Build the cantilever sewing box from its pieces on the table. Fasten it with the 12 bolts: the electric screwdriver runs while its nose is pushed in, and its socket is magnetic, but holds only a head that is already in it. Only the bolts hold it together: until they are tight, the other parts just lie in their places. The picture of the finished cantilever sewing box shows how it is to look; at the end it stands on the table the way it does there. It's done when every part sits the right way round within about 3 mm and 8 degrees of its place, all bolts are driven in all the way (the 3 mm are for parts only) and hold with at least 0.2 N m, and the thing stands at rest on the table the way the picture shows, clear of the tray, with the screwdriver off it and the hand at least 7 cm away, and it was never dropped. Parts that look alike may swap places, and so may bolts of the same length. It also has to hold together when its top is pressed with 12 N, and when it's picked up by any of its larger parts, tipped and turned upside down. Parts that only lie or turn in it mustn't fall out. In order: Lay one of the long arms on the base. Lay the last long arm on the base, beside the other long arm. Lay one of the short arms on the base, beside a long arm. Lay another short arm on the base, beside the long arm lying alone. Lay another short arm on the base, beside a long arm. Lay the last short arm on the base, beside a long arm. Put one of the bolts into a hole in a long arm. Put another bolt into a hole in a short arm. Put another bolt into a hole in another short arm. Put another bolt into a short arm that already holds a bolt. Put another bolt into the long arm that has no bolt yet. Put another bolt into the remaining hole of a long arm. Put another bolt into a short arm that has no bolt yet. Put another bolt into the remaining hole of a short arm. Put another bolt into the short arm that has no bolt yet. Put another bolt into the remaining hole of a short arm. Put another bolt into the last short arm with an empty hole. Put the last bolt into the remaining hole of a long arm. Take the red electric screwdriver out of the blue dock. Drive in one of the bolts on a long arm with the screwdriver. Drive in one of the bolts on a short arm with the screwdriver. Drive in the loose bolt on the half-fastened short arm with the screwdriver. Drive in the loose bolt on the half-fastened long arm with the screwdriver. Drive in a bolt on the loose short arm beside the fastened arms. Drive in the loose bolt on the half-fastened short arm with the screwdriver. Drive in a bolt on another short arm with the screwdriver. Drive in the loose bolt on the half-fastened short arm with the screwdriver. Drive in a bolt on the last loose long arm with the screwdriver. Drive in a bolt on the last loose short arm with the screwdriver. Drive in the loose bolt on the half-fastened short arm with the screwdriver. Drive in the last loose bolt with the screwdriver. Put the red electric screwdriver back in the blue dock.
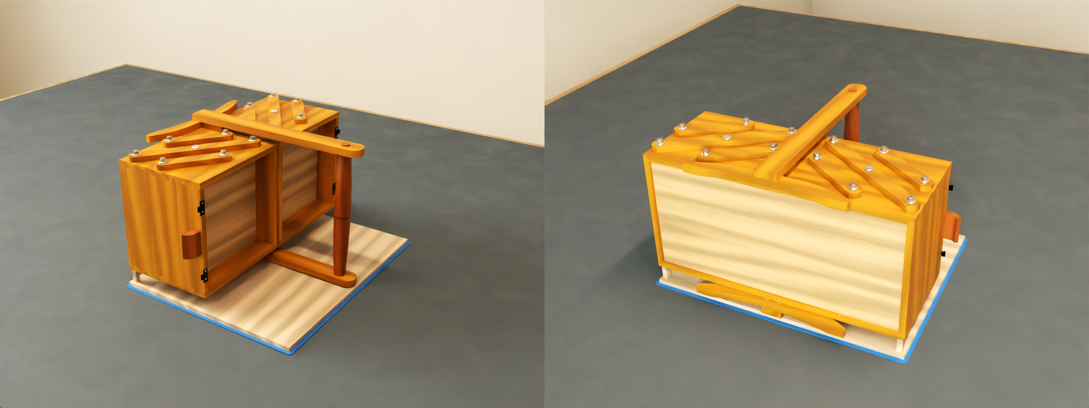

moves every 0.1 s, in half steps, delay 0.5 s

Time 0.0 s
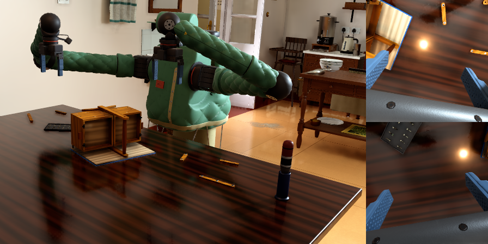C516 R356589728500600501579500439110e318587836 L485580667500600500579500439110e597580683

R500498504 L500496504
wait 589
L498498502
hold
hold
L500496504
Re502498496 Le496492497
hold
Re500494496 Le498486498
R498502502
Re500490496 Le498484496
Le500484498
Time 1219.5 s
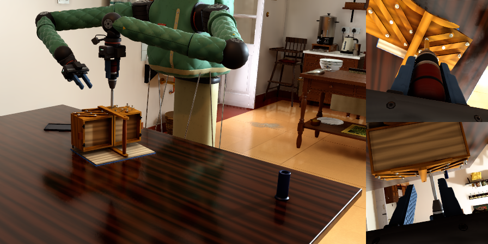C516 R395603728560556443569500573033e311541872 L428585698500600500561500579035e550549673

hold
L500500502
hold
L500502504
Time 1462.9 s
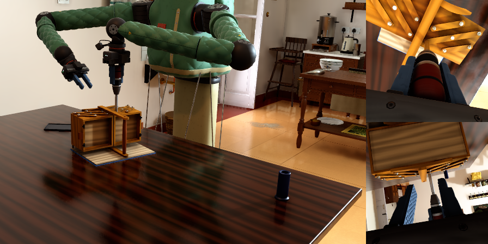C516 R395603728560556443569500573033e311542872 L433589691500600500561500579035e557550674

hold
hold
hold
hold
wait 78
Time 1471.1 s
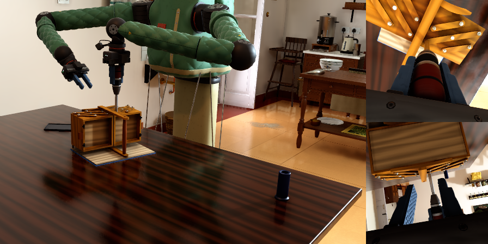C516 R395603728560556443569500573033e311542872 L433589691500600500561500579035e557550674

hold
hold
hold
hold
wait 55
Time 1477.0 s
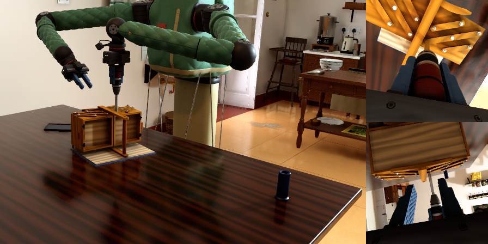C516 R395603728560556443569500573033e311542872 L433589691500600500561500579035e557550674

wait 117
L502496502
L502476502
L513458494
L540442479500502500500
L566442462500506500500e555468501
L583454452500512500500
L590470447500516500500
L592478441500520500500
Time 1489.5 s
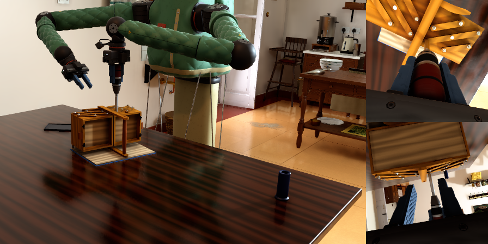C516 R395603728560556443569500573033e311542872 L433587690500600501561500579035e557550674

L591486439500522500500e581482522
L588488441500524500500
L588488445498524498500
L592494445500524498500
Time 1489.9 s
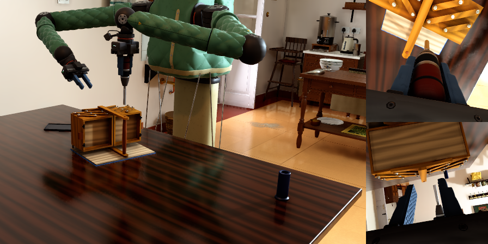C516 R395603728560556443569500573033e311542872 L445577683500600500564500576035e569543674

L592492443500524500500
L592494441500524500500
L594496440498524500500
L592502443498524498500
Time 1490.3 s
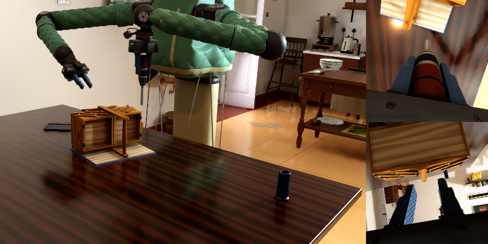C516 R395602728560556443569500573033e311541872 L464574670499600501576500565035e588539679

L588502443500524498500
L588500441500526500500
L588500443500526500500
L590500445498524500500
